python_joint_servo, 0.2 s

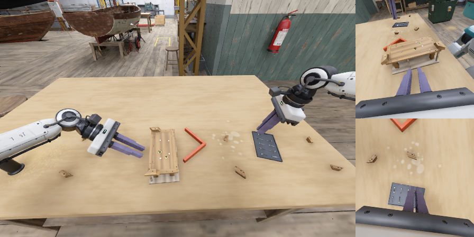R joints 108 63 -117 88 -76 70 -56, 513 -382 835, 11 13 -98, 97 -24 8, 6. L joints 62 59 -76 95 -56 60 -76, 441 140 803, -7 -76 -64, -100 9 0, 20. Torso joints 278. Base. Camera 153 -3 1252, 73 -2 -68, -3 -100 0
right.servo_j([1.888, 1.096, -2.049, 1.531, -1.333, 1.227, -0.970])
right.gripper.move(0.006)
left.servo_j([1.077, 1.024, -1.328, 1.665, -0.985, 1.054, -1.326])
left.gripper.move(0.020)
torso.move(0.278)
base.move(0.000, 0.000, 0.000)

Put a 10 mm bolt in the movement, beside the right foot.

right.servo_j([1.868, 1.111, -1.987, 1.594, -1.223, 1.233, -0.994])
right.gripper.move(0.000)
left.servo_j([1.077, 1.024, -1.329, 1.666, -0.986, 1.054, -1.325])
